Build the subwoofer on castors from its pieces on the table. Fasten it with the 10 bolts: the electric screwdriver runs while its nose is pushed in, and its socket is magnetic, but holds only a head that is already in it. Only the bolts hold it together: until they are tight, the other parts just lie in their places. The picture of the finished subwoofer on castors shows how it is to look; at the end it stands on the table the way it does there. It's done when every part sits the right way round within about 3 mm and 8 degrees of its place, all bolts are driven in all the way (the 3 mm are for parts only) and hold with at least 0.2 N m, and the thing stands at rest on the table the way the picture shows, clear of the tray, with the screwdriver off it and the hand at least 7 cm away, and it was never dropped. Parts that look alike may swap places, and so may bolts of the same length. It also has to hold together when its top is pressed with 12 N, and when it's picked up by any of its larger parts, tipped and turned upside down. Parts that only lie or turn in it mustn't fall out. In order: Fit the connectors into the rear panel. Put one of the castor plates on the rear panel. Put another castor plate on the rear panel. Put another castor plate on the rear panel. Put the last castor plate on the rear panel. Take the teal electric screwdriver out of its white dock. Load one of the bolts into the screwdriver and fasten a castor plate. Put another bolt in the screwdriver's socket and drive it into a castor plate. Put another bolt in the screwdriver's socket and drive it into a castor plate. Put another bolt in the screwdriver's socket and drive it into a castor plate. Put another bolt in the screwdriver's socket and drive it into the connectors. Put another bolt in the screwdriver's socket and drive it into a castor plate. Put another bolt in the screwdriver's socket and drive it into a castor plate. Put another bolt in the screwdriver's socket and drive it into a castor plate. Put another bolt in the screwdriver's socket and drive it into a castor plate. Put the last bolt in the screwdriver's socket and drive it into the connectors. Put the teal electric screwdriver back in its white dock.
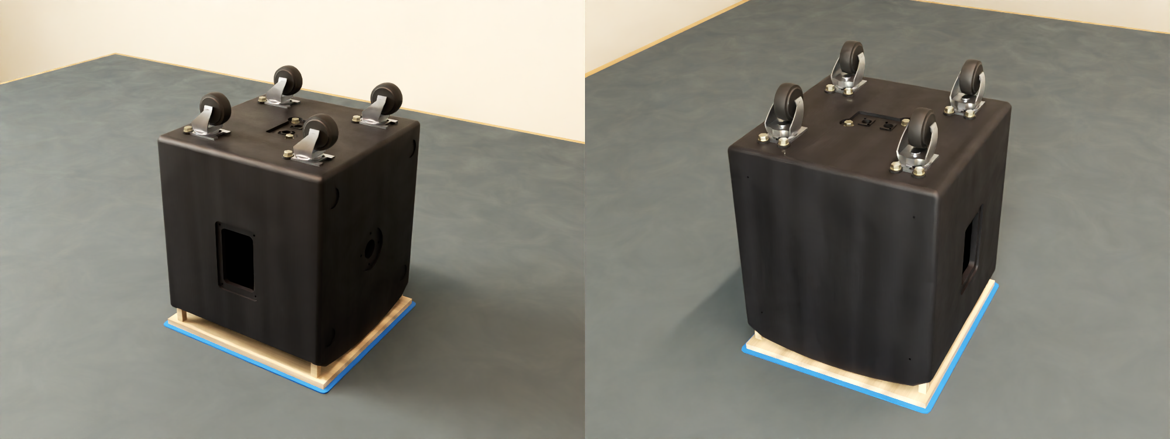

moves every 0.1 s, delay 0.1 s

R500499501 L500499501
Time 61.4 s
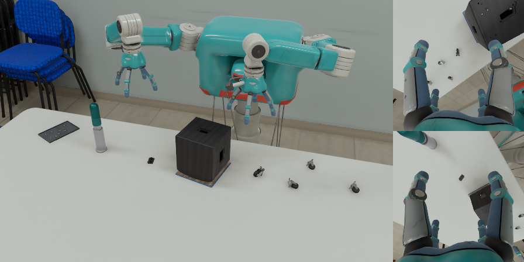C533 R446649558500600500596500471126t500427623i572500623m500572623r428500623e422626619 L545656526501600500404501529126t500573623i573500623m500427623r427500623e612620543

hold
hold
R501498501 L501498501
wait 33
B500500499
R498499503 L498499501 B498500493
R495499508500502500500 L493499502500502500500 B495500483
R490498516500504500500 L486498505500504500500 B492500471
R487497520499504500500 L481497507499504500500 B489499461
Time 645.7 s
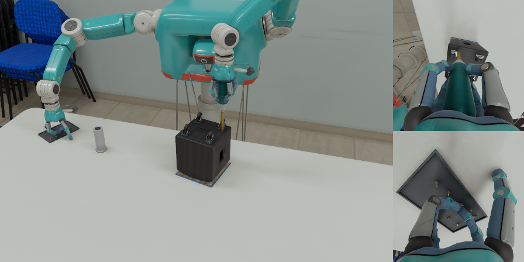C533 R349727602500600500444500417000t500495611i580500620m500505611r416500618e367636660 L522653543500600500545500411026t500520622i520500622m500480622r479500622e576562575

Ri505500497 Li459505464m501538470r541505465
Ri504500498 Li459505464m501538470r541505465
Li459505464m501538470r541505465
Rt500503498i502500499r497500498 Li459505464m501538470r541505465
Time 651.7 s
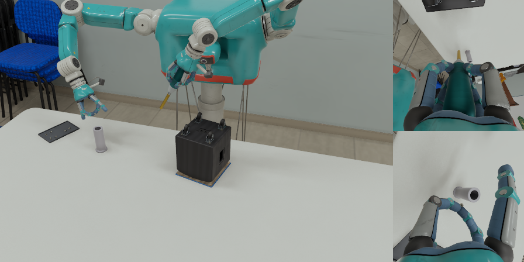C533 R401697586545582466441499419000t500496611i584500617m500505611r411500614e367619667 L477649561449584517510526404026t500520622i520500622m500480622r479500622e570575565

R545499488492500489500t500506495i496500502m500490492 L460522519501507518500i459505464m501538470r541505465
R537502490494501491500t500504497i497500502m500493495r505500503 L462522517500506516500i459505464m501538470r541505465
R528505493496501493500t500503498i501500500m500495497 L463523515499504513500i459505464m501538470r541505465
R516505496497500496500i503500498m500495496r500500499 L465524513499502508500i459505464m501538470r541505465
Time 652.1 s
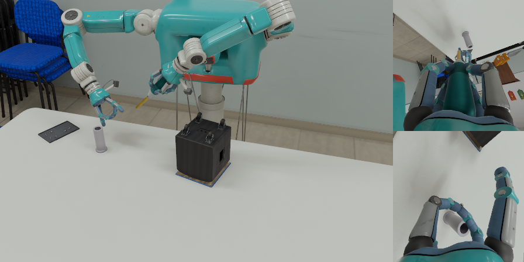C533 R418698581555572459440500420000t500496611i581500619m500505611r417500618e367630666 L460659568433570522496526404026t500520622i520500622m500480622r479500622e561590559

R507505499t500504497m500494495e500507497 L467525512500501504500i459505464m501538470r541505465
Rm500493495r499500499 L473522510i459505464m501538470r541505465
Rt500505496i500500501m500492494r500500501 L479517508i459505464m501538470r541505465
Ri498500501m500491493r501500501 L486510505i459505464m501538470r541505465
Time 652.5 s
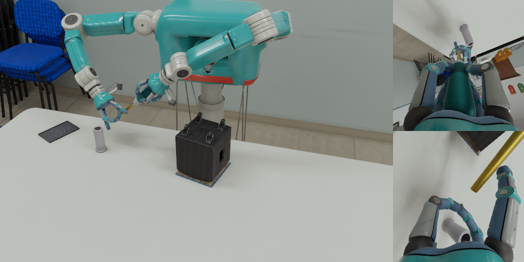C533 R420700580556571458441499420000t500496611i584500617m500505611r416500617e367631665 L447669572431568523494527404026t500520622i520500622m500480622r479500622e549600561

Rt500506495i496500502r503500502 L493506504i459505464m501538470r541505465
Rt500507495i498500501m500490492r504500502 L498501502i459505464m501538470r541505465
Rt500506496i497500502m500491493r504500502 Li459505464m501538470r541505465
Rt500503497i499500500m500495496r501500501 Li459505464m501538470r541505465
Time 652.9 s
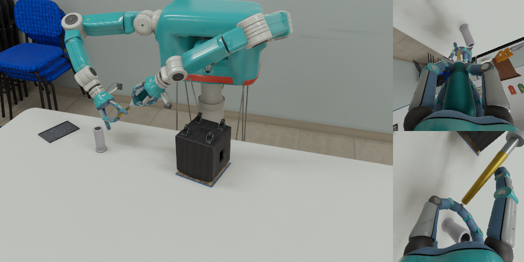C533 R420700581556571458441500420000t500496611i580500620m500505611r420500620e367631665 L445671573430568523494526404026t500520622i520500622m500480622r479500622e547602561

Ri502500499m500494496r497500499 Li459505464m501538470r541505465
Ri505500497r495500497 Li459505464m501538470r541505465
Rt500504497 Li459505464m501538470r541505465
Rt500505497i502500499m500493495 Li459505464m501538470r541505465
Rt500505496i499500500m500492494r501500500 Li459505464m501538470r541505465
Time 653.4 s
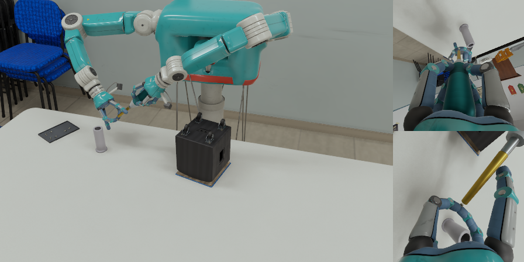C533 R420700581556571458441500420000t500496611i584500618m500504611r416500618e367631665 L445671573430568523494526404026t500520622i520500622m500480622r479500622e547602561

Ri498500501r502500501 Li459505464m501538470r541505465
Rt500504497i500500499m500494496r500500501 Li459505464m501538470r541505465
Ri502500499r498500499 Li459505464m501538470r541505465
Ri503500498r498500498 Li459505464m501538470r541505465
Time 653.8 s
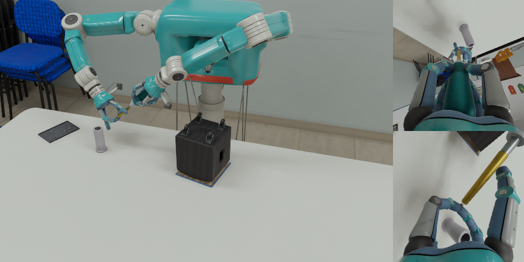C533 R420700581556571458441500420000t500496611i583500617m500505611r416500618e367631665 L445671573430568523494526404026t500520622i520500622m500480622r479500622e547602561

Ri503500499r497500498 Li459505464m501538470r541505465
Ri502500499r498500498 Li459505464m501538470r541505465
Li459505464m501538470r541505465
Li459505464m501538470r541505465
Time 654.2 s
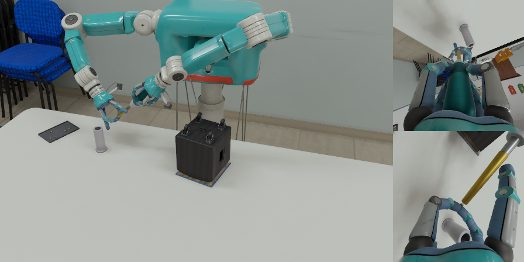C533 R420700581556571458441500420000t500496611i586500616m500504611r414500616e367631665 L445671573430568523494526404026t500520622i520500622m500480622r479500622e547602561

Rr499500500 Li459505464m501538470r541505465
Li459505464m501538470r541505465
Li459505464m501538470r541505465
Li459505464m501538470r541505465
Li459505464m501538470r541505465
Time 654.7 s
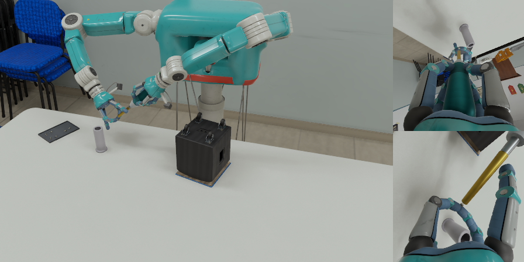C533 R420700581556571458441500420000t500496611i586500616m500504611r413500616e367631665 L445671573430568523494526404026t500520622i520500622m500480622r479500622e547602561

Li459505464m501538470r541505465
Li459505464m501538470r541505465
Li459505464m501538470r541505465
Li459505464m501538470r541505465
Li459505464m501538470r541505465
Li459505464m501538470r541505464
Li459505464m501538470r541505464
Li459505464m501538470r541505465
Li459505464m501538470r541505465
Li459505464m501538470r541505465
Li459505464m501538470r541505464
Li459505464m501538470r541505464
Li459505464m501538470r541505465
Li459505464m501538470r541505465
Li459505464m501538470r541505464
Li459505464m501538470r541505464
Li459505464m501538470r541505465
Li459505464m501538470r541505465
L500499500i459505464m501538470r541505464
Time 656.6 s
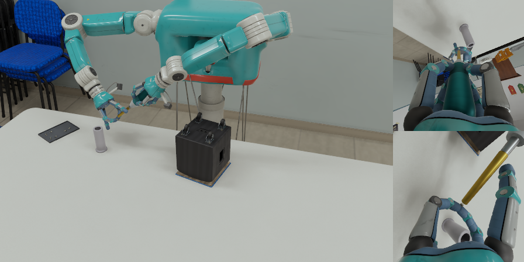C533 R420700581556571458441500420000t500496611i586500616m500504611r413500616e367631665 L445671573430568523494526404026t500520622i520500622m500480622r479500622e547602561

L500501499i459505464m501538470r541505464
L500502498i459505464m501538470r541505464
L499502498i459505464m501538470r541505465
L499501499i459505464m501538470r541505465
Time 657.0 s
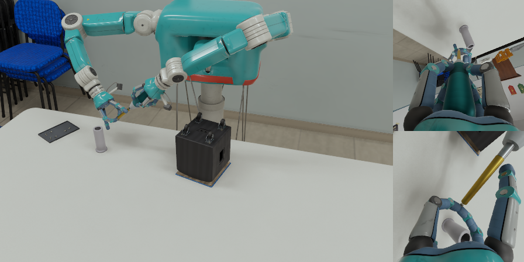C533 R420700581556571458441500420000t500496611i586500616m500504611r413500616e367631665 L445673572430568523494526404026t500520622i520500622m500480622r479500622e547604561

L499500501i459505464m501538470r541505464
Li459505464m501538470r541505464
Li459505464m501538470r541505464
Li459505464m501538470r541505465
Li459505464m501538470r541505465
Li459505464m501538470r541505464
Li459505464m501538470r541505464
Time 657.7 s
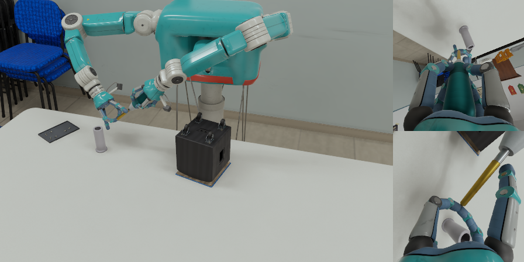C533 R420700581556571458441500420000t500496611i586500616m500504611r413500616e367631665 L445674572430568523494526404026t500520622i520500622m500480622r479500622e546604561

Li459505464m501538470r541505464
Li459505464m501538470r541505464
Li459505464m501538470r541505464
L500498501i459505464m501538470r541505464
Li459505464m501538470r541505464
Li459505464m501538470r541505464
L500498501501499500500i459505464m501538470r541505464
L499498501506494498500i459505464m501538470r541505464
L499498501511489497500i459505464m501538470r541505464
L500498501513487496500i459505464m501538470r541505464
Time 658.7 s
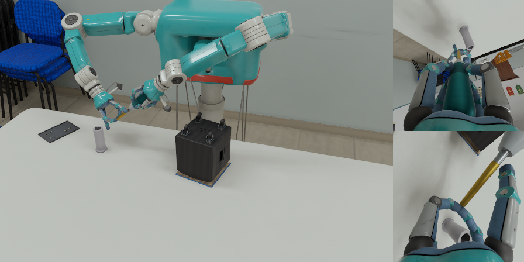C533 R420700581556571458441500420000t500496611i586500616m500504611r413500616e367631665 L444674572430568523500532405026t500520622i520500622m500480622r479500622e546604561

L501499502513487495500i459505464m501538470r541505464
L500499501513487495500i459505464m501538470r541505464
L500498501514487496500i459505464m501538470r541505464
L500498501514487496500i459505464m501538470r541505464
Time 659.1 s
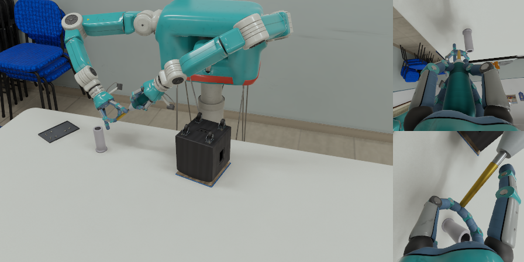C533 R420700581556571458441500420000t500496611i586500616m500505611r413500616e367631665 L444674572430568523521550416026t500520622i520500622m500480622r479500622e545602562

L500498500513487495500i459505464m501538470r541505464
L500498501513488495500i459505464m501538470r541505464
L500497501514488496500i459505464m501538470r541505464
L500497501514487496500i459505464m501538470r541505464
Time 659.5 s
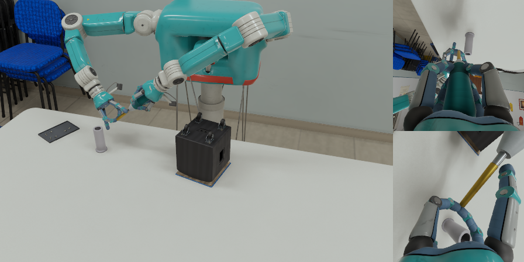C533 R420700581556571458441500420000t500496611i586500616m500505611r413500616e367631665 L444674573430568524539564433026t500520622i520500622m500480622r479500622e544601563

L500498501513487496500i459505464m501538470r541505464
L500498502513487496500i459505464m501538470r541505464
L500498501513487495500i459505464m501538470r541505464
L500498501513487495500i459505464m501538470r541505464
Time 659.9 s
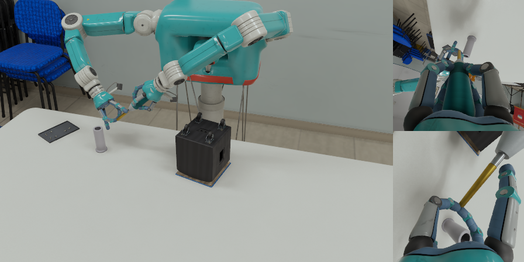C533 R420700581556571458441500420000t500496611i586500616m500505611r413500616e367631665 L444675573430567523555572457026t500520622i520500622m500480622r479500622e543600564

L500498501512489496500i459505464m501538470r541505464
L500498501507493498500i459505464m501538470r541505464
Li459505463m501538470r541505464
Li459505464m501538470r541505464
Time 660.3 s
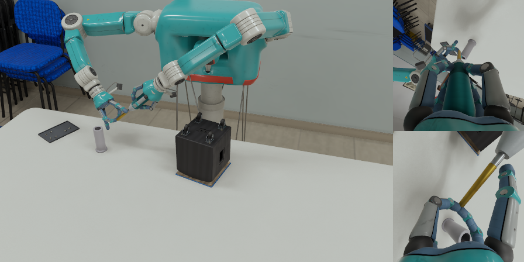C533 R420700581556571458441500420000t500496611i586500616m500505611r413500616e367631665 L444675572430567523563574475026t500520622i520500622m500480622r479500622e542599565

Li459505464m501538470r541505464
Li459505464m501538470r541505464e496495503
Li459505464m501538470r541505464
Li459505464m501538470r541505464
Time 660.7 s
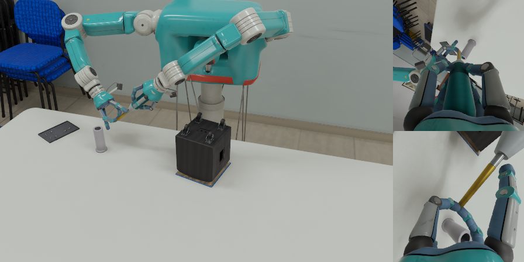C533 R420699581556571458441499419000t500496611i586500616m500505611r413500616e367631665 L444674573430567523563574475026t500520622i520500622m500480622r479500622e541598565

Li459505464m501538470r541505464
L501497500499502501500i459505464m501538470r541505464
L500497501497504501500i459505464m501538470r541505464
L500498501494506502500i459505464m501538470r541505464
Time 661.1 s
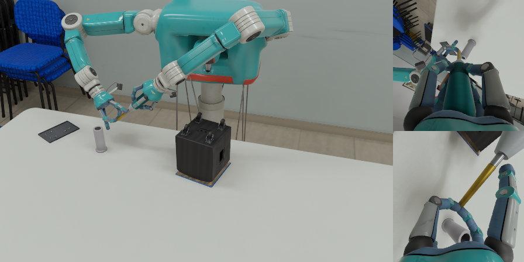C533 R420700581556571458441500419000t500496611i586500616m500505611r413500616e367631665 L444675572430567524562574473026t500520622i520500622m500480622r479500622e541598565

L500498501490509503500i459505464m501538470r541505464
L500498501488511504500i459505464m501538470r541505464
L500498501488512505500i459505464m501538470r541505464
L500498501491508503500i459505464m501538470r541505464
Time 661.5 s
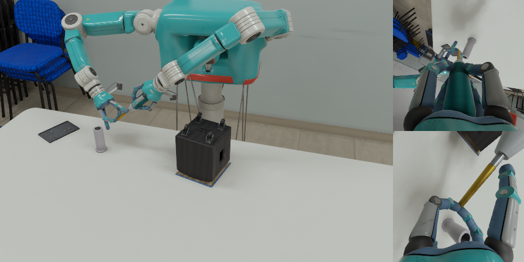C533 R420700581556571458441499420000t500496611i586500616m500505611r413500616e367631665 L444675573430568524553571454026t500520622i520500622m500480622r479500622e542599565

L500498501496503501500i459505464m501538470r541505464
Li459505464m501538470r541505464
Li459505464m501538470r541505464
Li459505464m501538470r541505464e498499502
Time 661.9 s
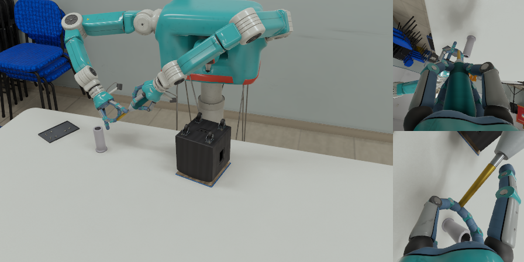C533 R420700581556571458441499420000t500496611i586500616m500505611r413500616e367631665 L444675573430568523550569447026t500520622i520500622m500480622r479500622e542599565

Li459505464m501538470r541505464
Li459505464m501538470r541505464
Li459505464m501538470r541505464
R501498500t500502499m500497498 Li459505464m501538470r541505464
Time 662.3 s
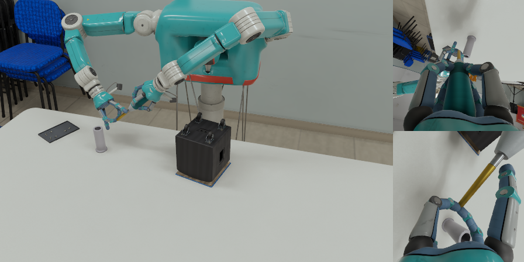C533 R420700581556571458441499420000t500496611i586500616m500505611r413500616e367631665 L444675573430568523550569448026t500520622i520500622m500480622r479500622e541599565

Rt500501500m500499500 Li459505464m501538470r541505464
Rt500498500m500501500 Li459505464m501538470r541505464
Rt500497500m500503500 Li459505464m501538470r541505464
Rt500495500m500505500 Li459505464m501538470r541505464
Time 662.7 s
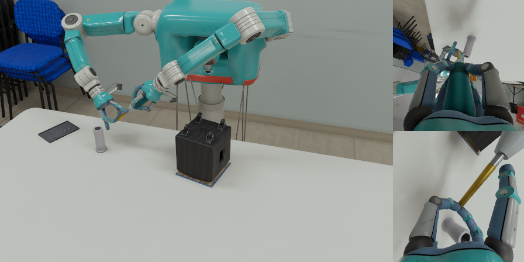C533 R420700581556571458441500419000t500495611i586500616m500505611r413500616e367631665 L444675573430568523550569448026t500520622i520500622m500480622r479500622e541599565

Rt500492500i502500498m500508500r498500498 Li459505464m501538470r541505464
Rt500493500i506500496m500506500r494500496 Li459505464m501538470r541505464
R500499501i507500495m500503500r493500494 Li459505464m501538470r541505464
R500499501t500499500i506500495r494500495 Li459505464m501538470r541505464
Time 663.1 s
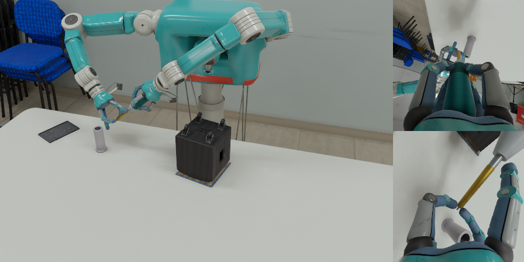C533 R420700580556571458441499419012t500487611i592500612m500512611r409500613e367632665 L444675573430568523550569448026t500520622i520500622m500480622r479500622e541599565

Rt500501500i504500496r496500496 Li459505464m501538470r541505464
R500499501i503500497 Li459505464m501538470r541505464
R499500501r498500499 Li459505464m501538470r541505464
R498501502 Li459505464m501538470r541505464
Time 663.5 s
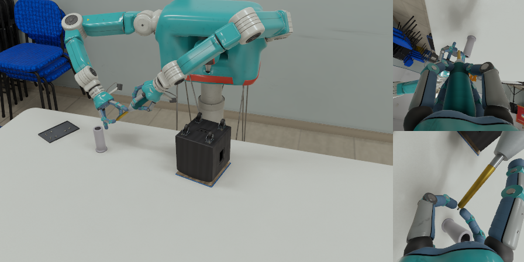C533 R420700581556571458441499419011t500488611i595500609m500512611r404500609e367632665 L444675573430568523550569448026t500520622i520500622m500480622r479500622e541599565

R496502502 Li459505464m501538470r541505464
R495503502 Li459505464m501538470r541505464
R495503502 Li459505464m501538470r541505464
R497501502 Li459505464m501538470r541505464
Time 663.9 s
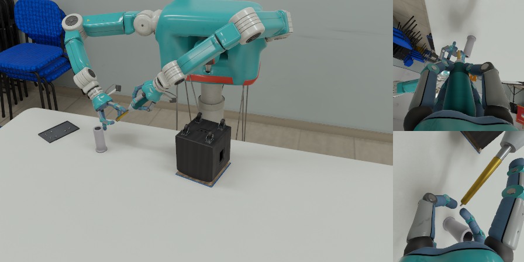C533 R418702581556571458441500420011t500488611i595500609m500512611r404500609e367633666 L444675573430568523550569448026t500520622i520500622m500480622r479500622e541599565

Li459505464m501538470r541505464
Li459505464m501538470r541505464
Li459505464m501538470r541505464
R500499501 Li459505464m501538470r541505464
Li459505464m501538470r541505464
R500498501 Li459505464m501538471r541505464
Li459505464m501538471r541505464
Li459505464m501538470r541505464
Li459505464m501538470r541505464
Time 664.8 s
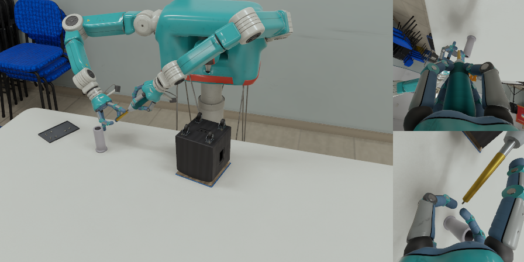C533 R417702581556571458441500420011t500488611i595500609m500512611r404500609e367633666 L444675573430568523550569448026t500520622i520500622m500480622r479500622e541599565

Li459505464m501538471r541505464
Li459505464m501538471r541505464
Li459505464m501538471r541505464
Li459505464m501538471r541505464
Li459505464m501538471r541505464
Li459505464m501538471r541505464
Li459505464m501538471r541505464
Li459505464m501538471r541505464
Li459505464m501538471r541505464
Li459505464m501538471r541505464
Li459505464m501538471r541505464
L502495500i459505464m501538471r541505464
R499498501 L505492499i459505464m501538471r541505464
R497499502 L510488497i459505464m501538471r541505464
R494499503 L516484496i459505464m501538471r541505464
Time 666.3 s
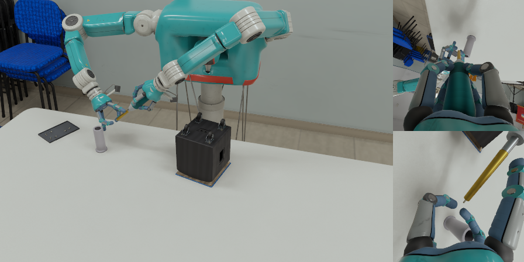C533 R417702581556571458441500420011t500488611i595500609m500512611r404500609e367633666 L445673572430568523550569448026t500520622i520500622m500480622r479500622e544597565

R487501506502500502500 L521479494i459505464m501538471r541505464
R480503510505501505500 L524475493499501499500i459505464m501538471r541505464
R471505514507502507500 L526474492496503496500i459505464m501538471r541505464
R462507519509502509500 L527475492494504493500i459505464m501538471r541505464
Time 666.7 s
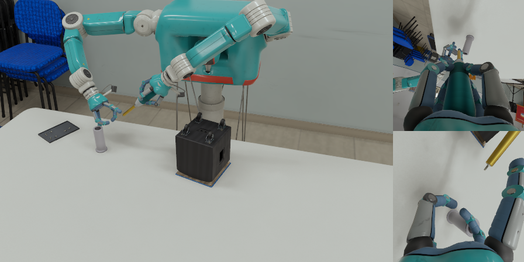C533 R408705585551577462439501420011t500488611i595500609m500512611r404500609e367628668 L456664569432570523550567445026t500520622i520500622m500480622r479500622e552587564

R457507521510502511500 L529476492492505489500i459505464m501538471r541505464
R457506521510502511500 L531476491490506486500i459505464m501538471r541505464
R458506521510503511500 L533476491489507484500i459505464m501538471r541505464
R459507522510503512500 L534478491489508484500i459505464m501538471r541505464
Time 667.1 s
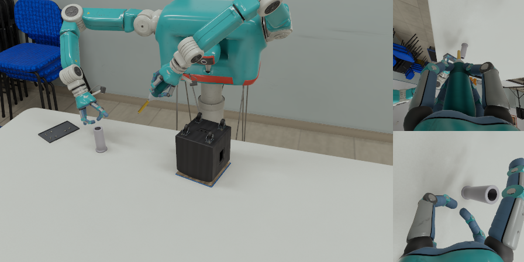C533 R391708593539588471437502422011t500488611i595500609m500512611r404500609e367621669 L468656565446582518555551434026t500520622i520500622m500480622r479500622e555570574

R458507522510502512500 L533478490489509483500i459505464m501538471r541505464
R458508521510502512500 L532477490490509483500i459505464m501538471r541505464
R458508521510503512500 L531477490491510483500i459505464m501538470r541505464
R459508521510503512500 L531478490491510482500i459505464m501538470r541505464
